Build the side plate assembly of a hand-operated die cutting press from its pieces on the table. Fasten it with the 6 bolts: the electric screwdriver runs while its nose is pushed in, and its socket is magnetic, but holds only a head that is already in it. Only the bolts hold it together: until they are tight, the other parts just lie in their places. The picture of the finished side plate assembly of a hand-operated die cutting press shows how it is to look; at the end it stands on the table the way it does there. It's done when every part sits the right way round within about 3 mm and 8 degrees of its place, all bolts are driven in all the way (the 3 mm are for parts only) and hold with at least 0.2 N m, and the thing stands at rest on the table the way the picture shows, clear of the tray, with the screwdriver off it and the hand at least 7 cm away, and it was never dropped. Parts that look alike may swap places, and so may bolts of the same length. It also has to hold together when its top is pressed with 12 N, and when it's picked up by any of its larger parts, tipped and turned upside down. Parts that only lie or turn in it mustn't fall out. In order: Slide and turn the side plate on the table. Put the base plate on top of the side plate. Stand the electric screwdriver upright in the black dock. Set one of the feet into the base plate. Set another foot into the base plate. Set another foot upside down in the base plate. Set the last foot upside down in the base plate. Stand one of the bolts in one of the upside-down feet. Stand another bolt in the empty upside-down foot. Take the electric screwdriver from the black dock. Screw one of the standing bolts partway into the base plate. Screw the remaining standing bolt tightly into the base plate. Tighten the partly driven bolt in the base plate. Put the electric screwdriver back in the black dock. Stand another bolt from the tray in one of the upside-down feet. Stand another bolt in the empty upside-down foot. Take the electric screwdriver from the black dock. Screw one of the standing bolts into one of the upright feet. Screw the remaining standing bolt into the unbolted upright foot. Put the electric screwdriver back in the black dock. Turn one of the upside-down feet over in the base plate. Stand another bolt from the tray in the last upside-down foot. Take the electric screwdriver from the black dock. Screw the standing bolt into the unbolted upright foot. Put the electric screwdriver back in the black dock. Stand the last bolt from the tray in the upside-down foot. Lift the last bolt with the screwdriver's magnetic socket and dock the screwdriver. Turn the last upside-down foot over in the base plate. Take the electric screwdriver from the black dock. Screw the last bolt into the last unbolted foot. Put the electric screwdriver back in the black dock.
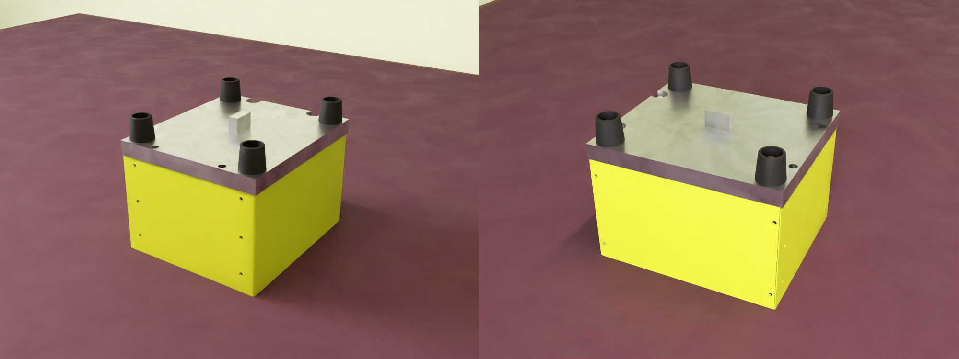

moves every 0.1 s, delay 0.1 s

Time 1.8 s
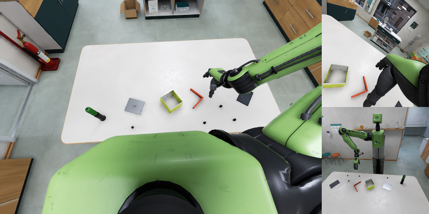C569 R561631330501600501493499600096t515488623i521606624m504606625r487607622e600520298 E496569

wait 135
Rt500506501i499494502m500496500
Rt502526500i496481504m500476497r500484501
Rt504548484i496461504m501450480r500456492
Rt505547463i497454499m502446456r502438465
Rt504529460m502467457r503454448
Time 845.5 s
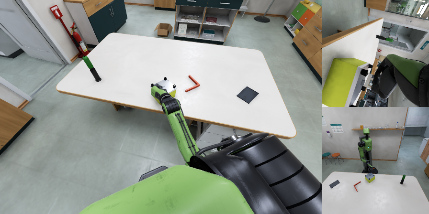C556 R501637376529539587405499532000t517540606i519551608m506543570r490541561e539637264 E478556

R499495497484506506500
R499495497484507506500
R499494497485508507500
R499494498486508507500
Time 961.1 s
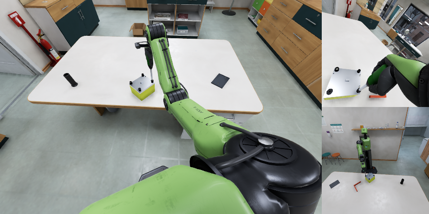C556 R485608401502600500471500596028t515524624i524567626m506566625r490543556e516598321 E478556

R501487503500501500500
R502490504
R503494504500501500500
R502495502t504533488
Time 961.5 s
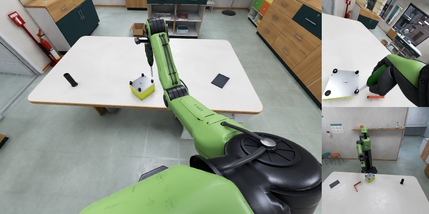C556 R486604403502600500472501596028t514524624i524567626m506567625r490543556e516595323 E478556

R501497501501501501500
hold
R500499499500500500500
hold
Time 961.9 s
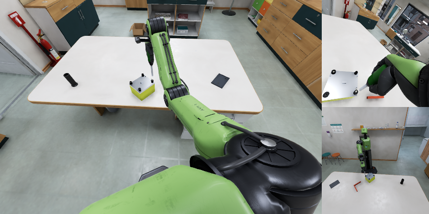C556 R486603403501600501473500596028t514524624i524567626m506567625r490543556e516595324 E478556

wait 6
Rt504533488
hold
hold
hold
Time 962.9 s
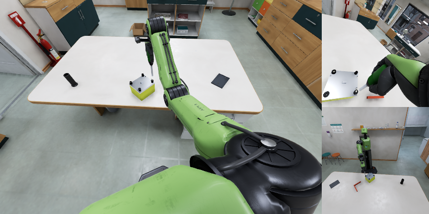C556 R486603403502600501473500596028t515524624i524567626m506567625r490543556e516595324 E478556

hold
hold
hold
hold
Rt504533488
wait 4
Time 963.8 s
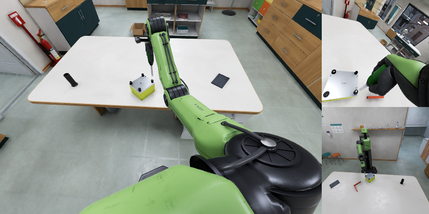C556 R486603403502600501473500596028t515524624i524567626m506567625r490543556e516595324 E478556

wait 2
R499501497
R497504495500500501500
R496506495
R497506496
R498505497
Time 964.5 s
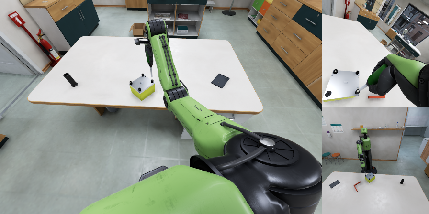C556 R485605402501600501473500596028t515524624i524567626m506567625r490543556e516596323 E478556

R499503499
hold
hold
hold
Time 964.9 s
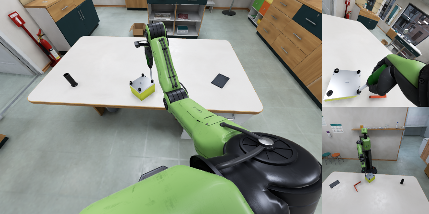C556 R485607401500600500473500596028t515524624i524567626m506567625r490543556e516598322 E478556

hold
hold
hold
Ri498483494
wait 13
R500499499t504533488
R500500499
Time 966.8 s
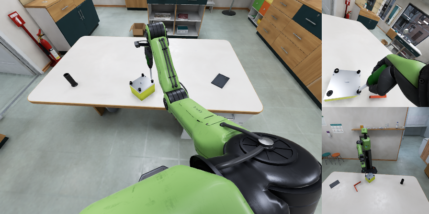C556 R485607401500600500473500596028t515524624i525567625m506567625r490543556e516598322 E478556

R500501499
R500501499
R500501499
R500502500
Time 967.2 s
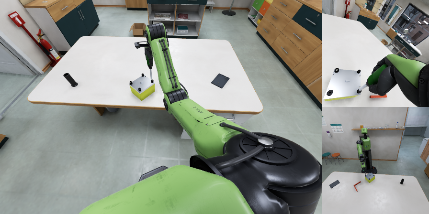C556 R485608401500600500473500596028t515524624i525567625m506566625r490543556e516598321 E478556

R500502500
R500502499
R500504499
R500507499
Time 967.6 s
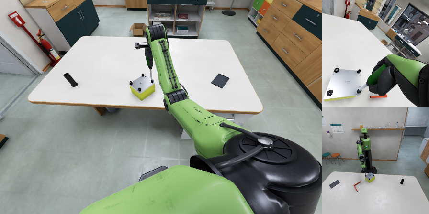C556 R485609402500600501473499596028t515524624i525567625m506566625r490543556e516599321 E478556

R500508500
hold
R500505500
R500501500499500500500
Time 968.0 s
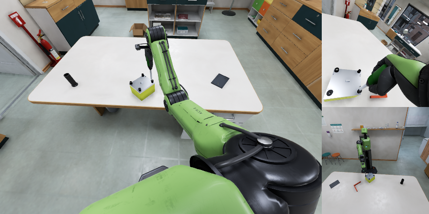C556 R485609402500600501473499596028t515524624i525567625m506566625r490543556e516599321 E478556

R500499500
R500500500
R500501499
hold
hold
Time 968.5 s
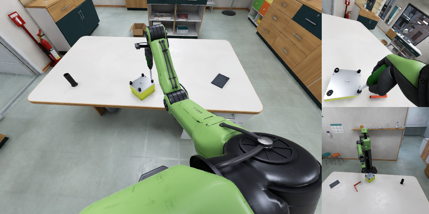C556 R485609401500600501473499596028t515524624i525567625m506566625r490543556e516599321 E478556

hold
hold
hold
hold
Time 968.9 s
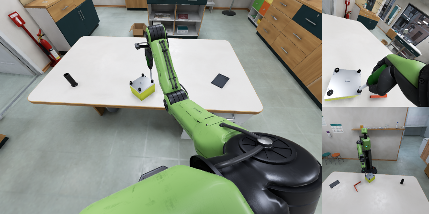C556 R485609401500600501473499596028t515524624i525567625m506566625r490543556e516599321 E478556

hold
hold
hold
hold
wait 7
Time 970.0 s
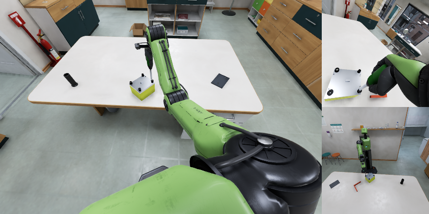C556 R485609401500600501473499596028t515524624i525567625m506566625r490543556e516599321 E478556

hold
R500500500
R500497500
R500496500
R500496501
hold
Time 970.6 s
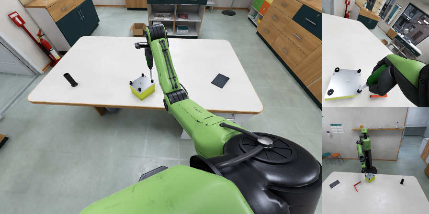C556 R485608401501600500473500596028t515524624i525567625m506566625r490543556e516599321 E478556

R501498500
R501500499t504533488
R500501499500500500500
R500502499
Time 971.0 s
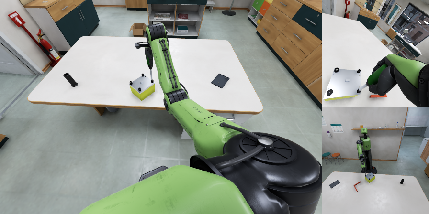C556 R485608401501600500473500596028t516524624i525567625m506566625r490543556e516599321 E478556

R500503499
R500504500
R500507500m500487495
R500508500
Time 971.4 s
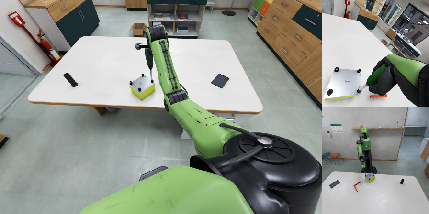C556 R485609401500600501473499596028t516524624i525567625m506566625r490543556e517599321 E478556

hold
R500504500
R500501500
R499499500
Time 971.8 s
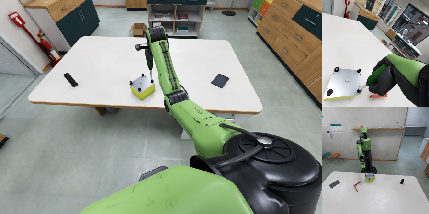C556 R485610402500600501473499596028t516524624i525567625m507566625r490543556e517600321 E478556

R499500500t503533488
hold
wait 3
R500501500
R500500500
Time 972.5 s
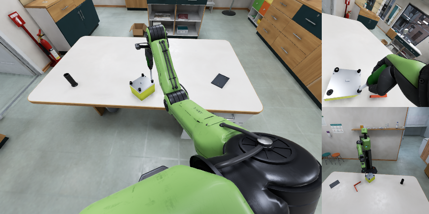C556 R485609401500600501473500596028t516524624i525567625m507566625r490543556e516599321 E478556

R499498500499499499500
R499495500
R500490501
R500487501
R501486502
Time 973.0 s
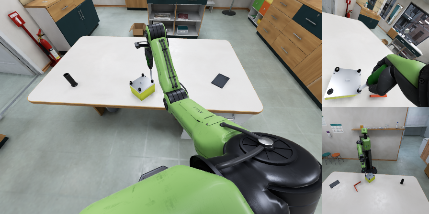C556 R485608401502600499472501596028t516524624i525567625m507566625r490543556e516598322 E478556

R502488503500501500500
R503491504
R503494503500501500500
hold
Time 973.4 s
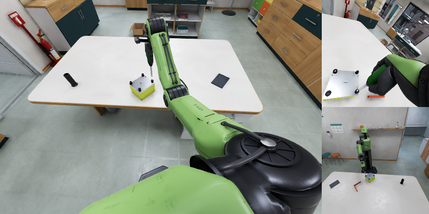C556 R486603403502600499473501596028t516524624i525567625m507566625r490543556e516595324 E478556

R501498500
hold
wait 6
Rt502533488
hold
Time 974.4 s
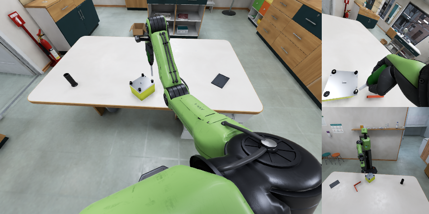C556 R486603403502600500474501596028t516524624i525567625m507566625r490543556e516594324 E478556

hold
Rt503533488
hold
Rt504533488
hold
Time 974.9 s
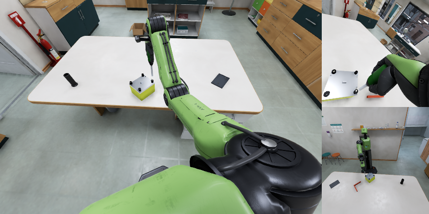C556 R486603403502600499474501596028t515524624i525567625m507567625r490543556e516594324 E478556

hold
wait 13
Rt504533488
hold
hold
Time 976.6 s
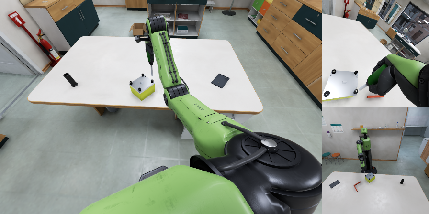C556 R486603403502600500474501596028t515524624i525567625m507567625r490543556e516594324 E478556

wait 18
R500499499
R498501497
R497504495501499500500
R496506495501498500500
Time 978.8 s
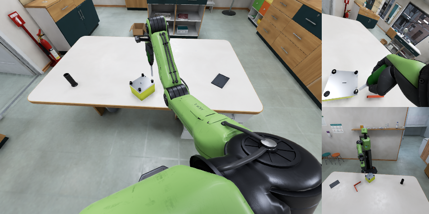C556 R486603403501600499474501596028t516524624i525567625m507567625r490543556e516594324 E478556

R497507496
R498506497t504533488
R499503499
R499500500
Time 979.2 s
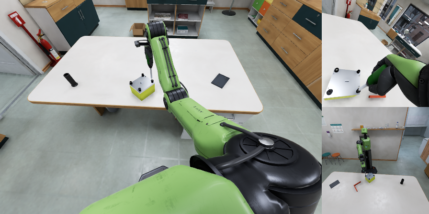C556 R485607401502600500472500596028t516524624i525567625m507567625r490543556e516598322 E478556

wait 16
Rt503533488
hold
hold
R500500500
R501501500
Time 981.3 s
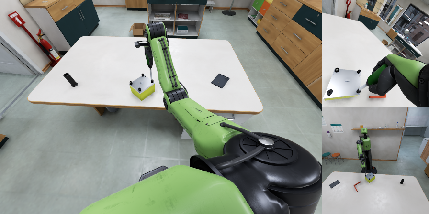C556 R485607401501600500472500596028t516524624i525567625m507567625r490543556e516598322 E478556

R501502499
R500501499
R500501499
R500502499
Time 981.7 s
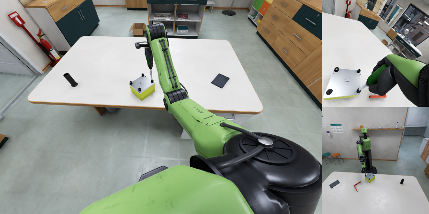C556 R485608402501600500472500596028t516524624i525567625m507567625r490543556e516598321 E478556

R500502500
R500503500
R500505500
R500506500
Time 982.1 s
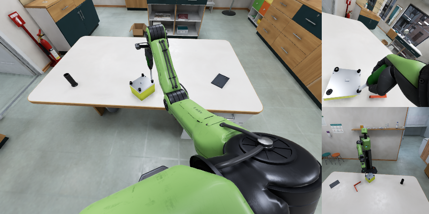C556 R485609402501600501472500596028t516524624i525567625m507566625r490543556e516599322 E478556

hold
R500504500
R500500500i497484495
R500498500
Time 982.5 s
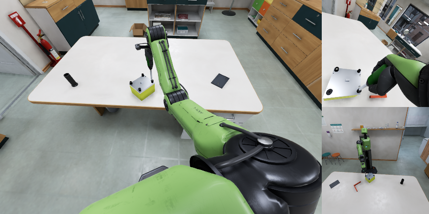C556 R485609402501600501472500596028t516524624i525567625m507566625r490543556e516599322 E478556

hold
hold
hold
hold
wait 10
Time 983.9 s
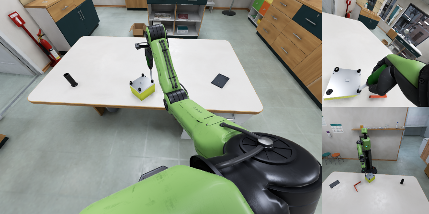C556 R485609402501600500472500596028t516524624i524567625m507567625r490543556e516599321 E478556

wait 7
Rt502533488
hold
hold
Rm499486494
Rt503533488
hold
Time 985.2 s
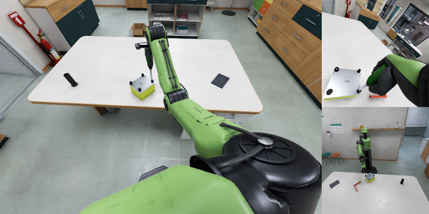C556 R485609402501600500472500596028t515524624i524567625m506567625r490543556e516599321 E478556

R500497500
R500494500
hold
hold
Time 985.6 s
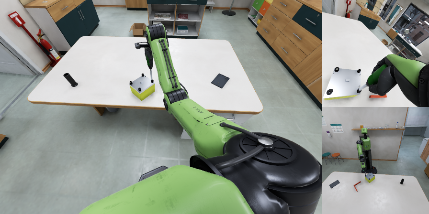C556 R485608402501600500472500596028t515524624i524567625m506566625r490543556e516598322 E478556

hold
R500499499
R500501499
R500502499
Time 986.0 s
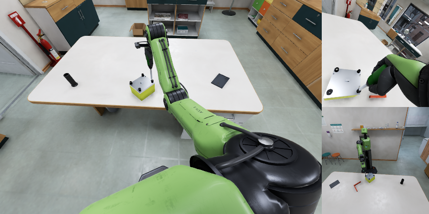C556 R485608401501600500472500596028t515524624i524567625m506566625r490543556e516598322 E478556

R500502500
R500503500
R500505499
R500507499
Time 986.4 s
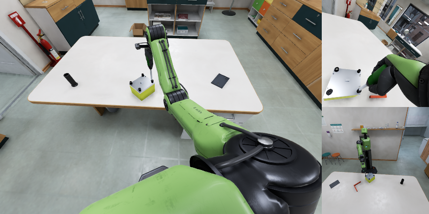C556 R485609402501600501472500596028t515524624i524567625m506566625r490543556e516599322 E478556

hold
hold
R500502501
R500499501
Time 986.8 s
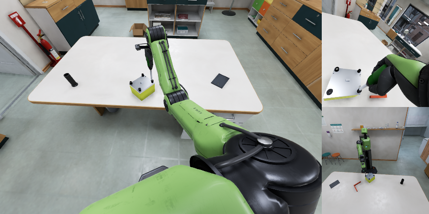C556 R485610402501600501472499596028t515524624i524567625m506566625r490543556e516599321 E478556

R500499500
hold
hold
hold
hold
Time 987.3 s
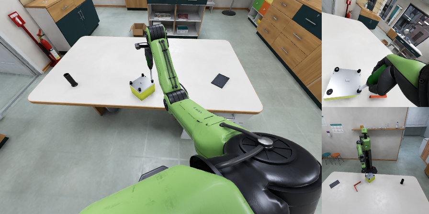C556 R485609402501600500472500596028t515524624i524567625m506566625r490543556e516599321 E478556

hold
R501500500
hold
R502500500
hold
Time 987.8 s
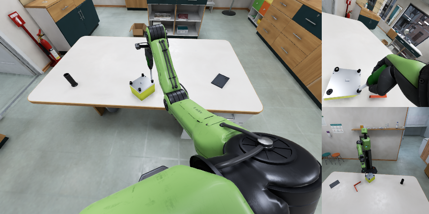C556 R485609402501600500472500596028t515524624i524567625m506566625r490543556e516599321 E478556

hold
R501500501
R502500501
hold
R502500500m500487495
Rt502533488
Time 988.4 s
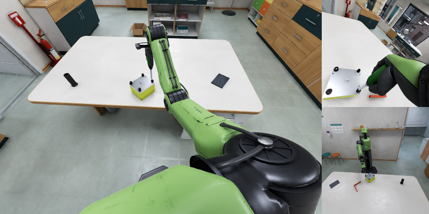C556 R486609402502600501472500596028t516524624i524567625m506566625r490543556e517599322 E478556

R502500500500500499500
hold
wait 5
R501501501
R501503501
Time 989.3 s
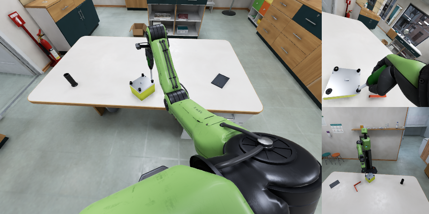C556 R486609402502600501472500596028t516524624i524567625m506567625r490543556e517599322 E478556

R502505501
R502507500
R502506500500500500500
hold
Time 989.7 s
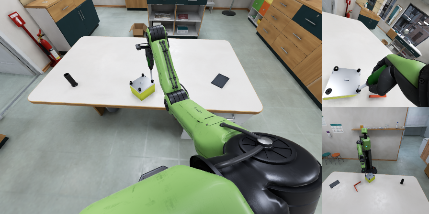C556 R486610402502600501472500596028t516524624i524567625m506566625r490543556e517599322 E478556

R501504501
R501503501
R502500501
R502498500
hold
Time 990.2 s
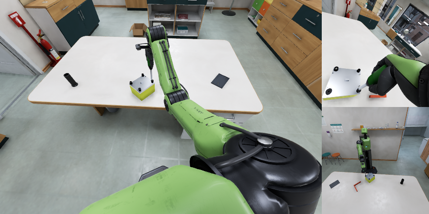C556 R486609402502600501472500596028t515524624i524567625m506567625r490543556e517599322 E478556

hold
hold
hold
hold
